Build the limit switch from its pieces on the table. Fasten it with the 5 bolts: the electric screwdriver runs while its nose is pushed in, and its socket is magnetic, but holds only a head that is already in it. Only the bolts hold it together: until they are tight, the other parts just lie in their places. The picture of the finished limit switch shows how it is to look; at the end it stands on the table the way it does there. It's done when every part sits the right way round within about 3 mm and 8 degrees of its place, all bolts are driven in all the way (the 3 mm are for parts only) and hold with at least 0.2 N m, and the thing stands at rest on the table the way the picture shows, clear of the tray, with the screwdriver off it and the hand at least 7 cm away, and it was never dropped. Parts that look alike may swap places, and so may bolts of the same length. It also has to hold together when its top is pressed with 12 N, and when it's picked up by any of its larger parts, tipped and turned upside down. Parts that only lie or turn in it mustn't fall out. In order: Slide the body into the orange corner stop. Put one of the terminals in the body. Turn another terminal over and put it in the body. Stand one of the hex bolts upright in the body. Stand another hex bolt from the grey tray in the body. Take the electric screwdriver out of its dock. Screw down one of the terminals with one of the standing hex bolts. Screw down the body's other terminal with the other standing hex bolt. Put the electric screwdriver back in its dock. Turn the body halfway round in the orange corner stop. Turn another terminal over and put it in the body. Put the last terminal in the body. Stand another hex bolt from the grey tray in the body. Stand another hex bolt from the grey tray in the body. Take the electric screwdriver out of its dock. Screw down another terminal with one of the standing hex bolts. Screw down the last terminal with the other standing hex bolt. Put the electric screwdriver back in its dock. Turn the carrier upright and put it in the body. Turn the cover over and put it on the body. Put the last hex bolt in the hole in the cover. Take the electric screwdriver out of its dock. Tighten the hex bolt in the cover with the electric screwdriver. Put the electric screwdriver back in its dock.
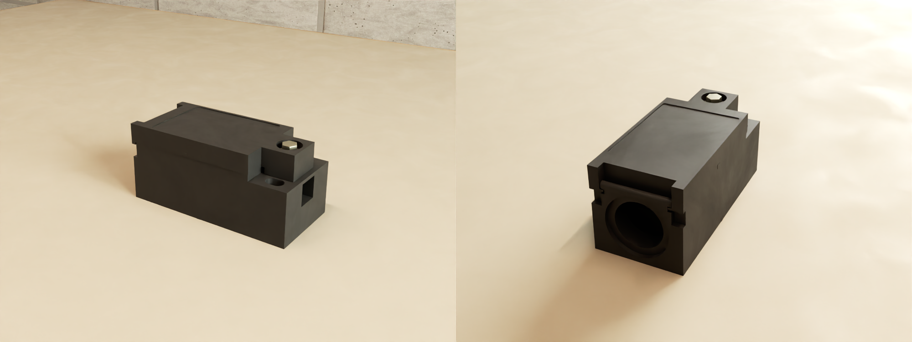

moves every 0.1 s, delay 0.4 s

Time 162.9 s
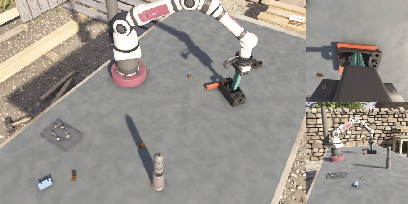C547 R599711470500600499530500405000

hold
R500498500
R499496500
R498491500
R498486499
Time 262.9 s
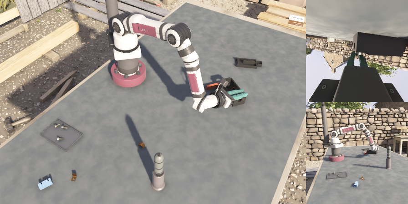C547 R606704456584524548451499587014

R495493497
R494490497
R493490497
R495493498
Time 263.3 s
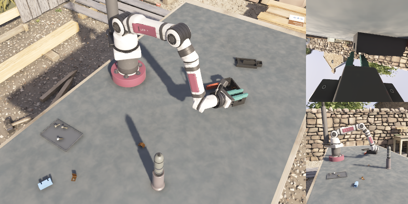C547 R606704456584524548451499587019

hold
hold
hold
hold
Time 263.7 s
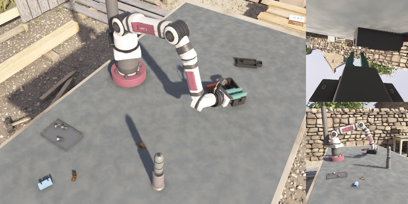C547 R603701455584524548451499587019

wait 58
R497499499499499500500
R492497499497496501500
R483495498493492502500
R474494495488487503500
R465494489484484504540
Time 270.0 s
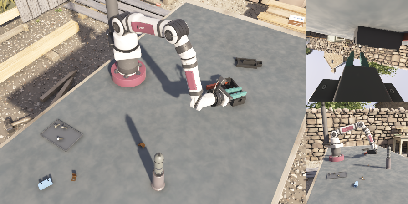C547 R603700455584524548451499587019

R457495482480482505500
R454497476479482506500
R455498470478483507500
R457498465478484508500
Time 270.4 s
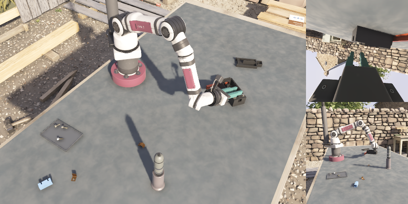C547 R596698454578531554442507581019

R459497462479486508500
R461496460480489508500
R462495459481490508500
R463494458481491509500
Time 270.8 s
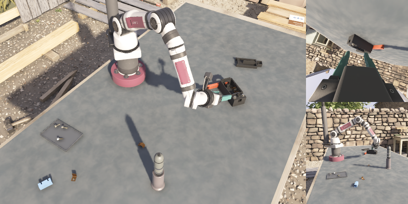C547 R577697444561554558423523560053

R463493457482492509500
R464492456482494509500
R466490455483494509500
R467487455483495509500
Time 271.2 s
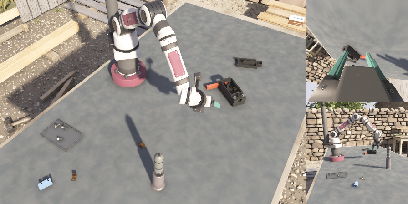C547 R561695427545575548412528539059

R468486455484496509500
R469485455484497509500
R469484455484497509500
R468482456484498509500
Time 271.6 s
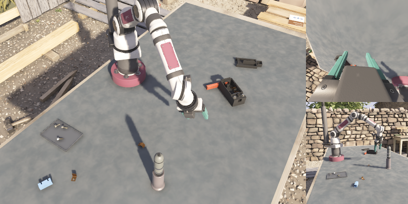C547 R545691409531590531406525523059

R467481456485498509500
R467479457485499509500
R469478459485499509500
R471477462486500509500
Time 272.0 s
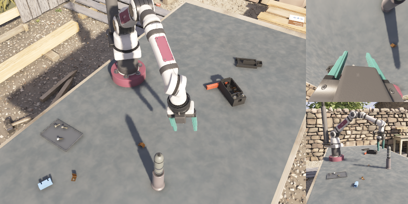C547 R532685390519598511402517513059

R476479467487500508500
R481484474490500506500
R487489481493500504500
R492493488496501502500
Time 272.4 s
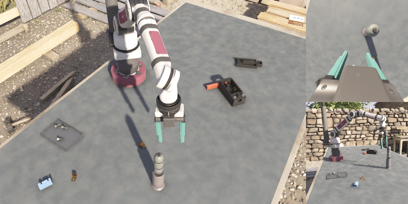C547 R518676372507599491401507509059

hold
R500500499499500501500
hold
R500500500
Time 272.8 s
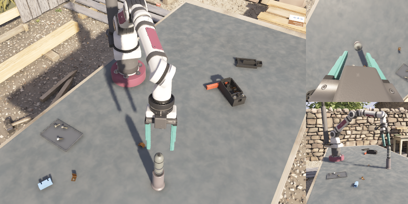C547 R510669361498597477400500508059

hold
hold
hold
hold
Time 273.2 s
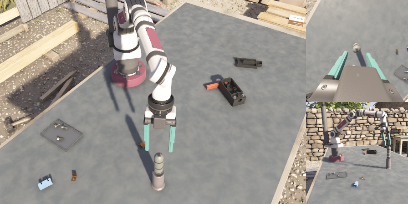C547 R509668360497597476400499509059

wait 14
R500505498
R500524493
R500549487
R500559487
R500544491
R500520496
hold
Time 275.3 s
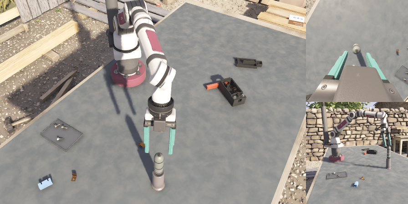C547 R509672358497597476400499509059

hold
hold
hold
hold
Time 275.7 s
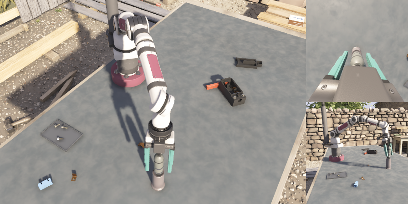C547 R509690355497597476400499509059

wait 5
R500500500500500500460
R500500500500500500460
R500500500500500500460
R500500500500500500460
R500500500500500500469
hold
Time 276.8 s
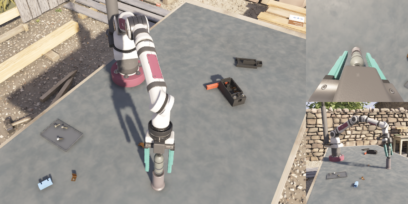C547 R509690354497597476400499509059

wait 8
R500497500
R500493499
R500485499
R500478500
R500470500
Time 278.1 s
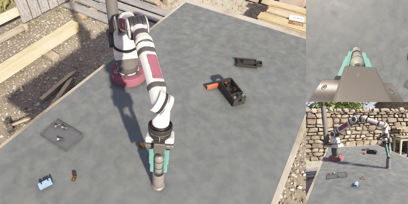C547 R509690354497597476400499509030

R500464499
R500460499
R502459500500499500500
R510465503500498500500
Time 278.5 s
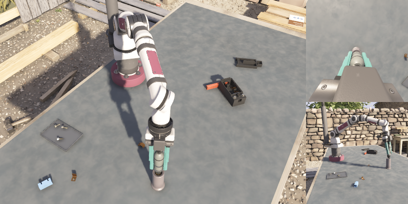C547 R509685354497597476400499509030

R519474506500497500500
R531486510500495500500
R541495514500492500500
R548501519500491500500
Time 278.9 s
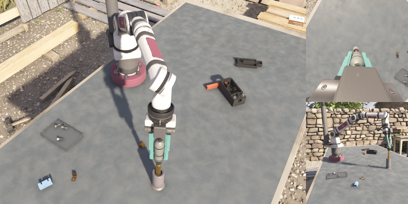C547 R509668354497597476400499508030

R551503523500491500500
R550503525500490500500
R549503527501490500500
R547503530501490500500
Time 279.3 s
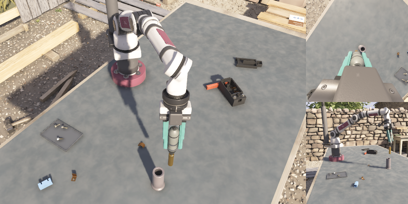C547 R521661358498597475400499500030

R546504531500490499500
R546504532500490499500
R545503533501491500500
R543503535501490500500
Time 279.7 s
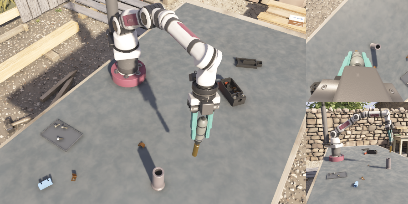C547 R543663368501597475401498486030

R542504537500490499500
R539505540500490499500
R536505541501490500500
R534505542501491500500
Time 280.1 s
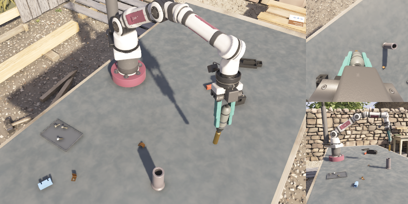C547 R562665382504597476404497473030

R533505543501491499500
R530505545500490499500
R527506547500490499500
R525506548501490500500
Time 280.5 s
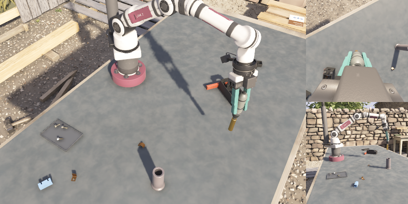C547 R579667398508597477409498459030

R524505550501490500500
R522505551501490500500
R521504550501490499500
R517504546501491499500
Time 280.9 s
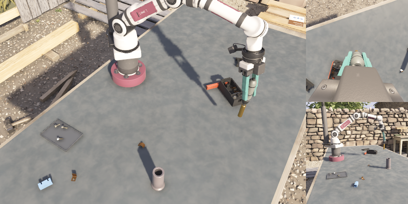C547 R592670417512597478415498447030

R512505540501492500500
R508504530501495500500
R505502520501497500500
R502500510501498500500
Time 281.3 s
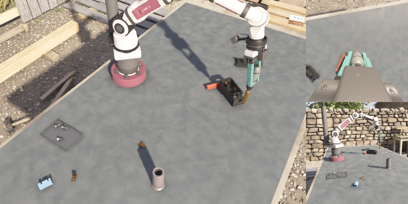C547 R602672439515597480424498435030

hold
hold
hold
hold
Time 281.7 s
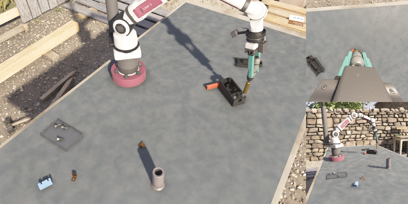C547 R606674452517597482430499429030

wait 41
R500504501
R499510503499500499500
R499512503
R499509502
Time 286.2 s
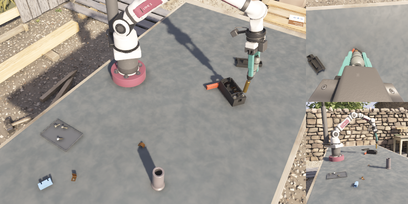C547 R606674453517597483430499428030

R500505501
R500503500
R500503500
R500503500
